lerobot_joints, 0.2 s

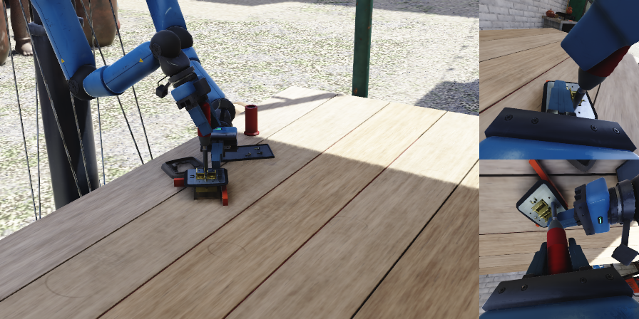R joints 2 16 106 6 -92 -10, 611 -208 167, 49 8 -87, -17 99 0, 38. L joints -29 31 40 92 -31 78, 630 -215 77, 47 -84 -26, -87 -49 0, 0. Torso joints 660. Base. Camera 1512 -1474 740, -50 77 -39, 84 53 -2
{"right_j1.pos": 1.7, "right_j2.pos": 15.9, "right_j3.pos": 105.7, "right_j4.pos": 5.9, "right_j5.pos": -92.4, "right_j6.pos": -9.5, "right_grip.pos": 40, "left_j1.pos": -28.6, "left_j2.pos": 31.0, "left_j3.pos": 40.0, "left_j4.pos": 92.4, "left_j5.pos": -30.7, "left_j6.pos": 77.9, "left_grip.pos": 0, "t1.pos": 660.2, "forward.pos": 0.0, "left.pos": 0.0, "turn_left.pos": 0.0}

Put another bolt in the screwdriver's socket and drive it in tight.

{"right_j1.pos": 1.6, "right_j2.pos": 16.2, "right_j3.pos": 105.2, "right_j4.pos": 5.6, "right_j5.pos": -92.4, "right_j6.pos": -9.5, "right_grip.pos": 30, "left_j1.pos": -28.6, "left_j2.pos": 31.5, "left_j3.pos": 38.4, "left_j4.pos": 91.8, "left_j5.pos": -30.5, "left_j6.pos": 78.1, "left_grip.pos": 0, "t1.pos": 659.6, "forward.pos": 0.0, "left.pos": 0.1, "turn_left.pos": 0.0}
